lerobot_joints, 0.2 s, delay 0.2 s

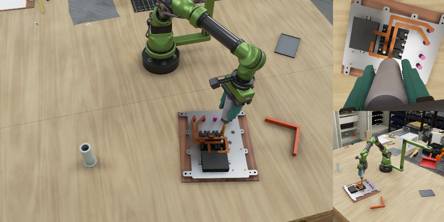R joints 7 38 41 70 -64 101 -100, 484 109 210, 3 -17 -98, -98 -19 0, 40. Camera 1047 -240 1033, -59 15 -79, 24 97 0
{"j1.pos": 6.8, "j2.pos": 37.5, "j3.pos": 40.6, "j4.pos": 69.9, "j5.pos": -64.4, "j6.pos": 101.3, "j7.pos": -100.1, "grip.pos": 42}

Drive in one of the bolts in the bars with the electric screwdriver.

{"j1.pos": 7.1, "j2.pos": 37.8, "j3.pos": 40.7, "j4.pos": 70.8, "j5.pos": -64.1, "j6.pos": 99.9, "j7.pos": -99.0, "grip.pos": 32}
